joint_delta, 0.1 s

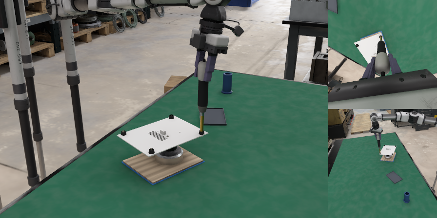R joints 29 102 -102 30 -82 100 -61, 904 -204 284, -9 -16 -98, 87 -50 0, 34. Torso joints 677. Base. Camera 1331 -1240 670, -43 81 -40, 88 47 -1

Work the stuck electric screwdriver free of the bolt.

R496495499491501503494466 B500500500
